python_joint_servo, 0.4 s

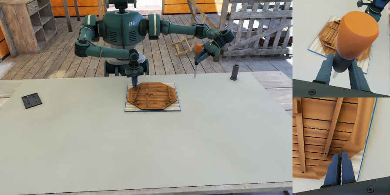R joints 87 3 -103 102 -96 78 -97, 324 67 44, 0 -1 -100, 30 -95 0, 5. L joints 35 82 -21 77 -46 98 -80, 406 442 247, 13 -79 -60, -99 -17 1, 29. Torso joints 323. Base. Camera 1610 95 793, -83 3 -55, 5 100 -1
right.servo_j([1.517, 0.045, -1.797, 1.787, -1.669, 1.363, -1.685])
right.gripper.move(0.005)
left.servo_j([0.613, 1.437, -0.366, 1.348, -0.795, 1.712, -1.393])
left.gripper.move(0.029)
torso.move(0.323)
base.move(0.000, 0.000, 0.000)

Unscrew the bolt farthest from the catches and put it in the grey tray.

right.servo_j([1.538, 0.044, -1.817, 1.788, -1.653, 1.337, -2.499])
right.gripper.move(0.000)
left.servo_j([0.613, 1.438, -0.366, 1.348, -0.793, 1.713, -1.392])
left.gripper.move(0.000)
